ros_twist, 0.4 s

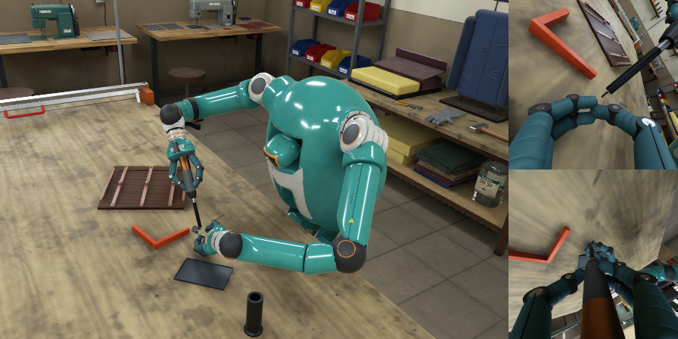R 420 -102 168, 5 66 -75, -78 50 38, 19, tips 0 -19 143, 12 15 145, -12 19 146. L 422 -6 32, -8 -88 -47, -70 -28 66, 0, tips 0 5 129, 12 -3 130, -12 -4 130. Base. Camera 951 1044 890, -49 -73 -47, -84 54 5

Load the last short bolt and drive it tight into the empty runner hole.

right_twist: {linear: {x: 0.002, y: -0.012, z: 0.003}, angular: {x: -0.01, y: -0.01, z: -0.02}}
right_gripper: {position: 0.004}
right_thumb: {thumb_x: 0.000, thumb_y: 0.000, thumb_z: 0.000}
right_index: {index_x: 0.000, index_y: 0.000, index_z: 0.000}
right_middle: {middle_x: 0.000, middle_y: 0.000, middle_z: 0.000}
left_twist: {linear: {x: 0.001, y: 0.014, z: 0.006}, angular: {x: 0.04, y: 0.02, z: 0.06}}
left_gripper: {position: 0.000}
left_thumb: {thumb_x: 0.000, thumb_y: 0.000, thumb_z: 0.000}
left_index: {index_x: 0.000, index_y: 0.000, index_z: 0.000}
left_middle: {middle_x: 0.000, middle_y: 0.000, middle_z: 0.000}
cmd_vel: {linear: {x: 0.000, y: 0.000}, angular: {z: 0.000}}
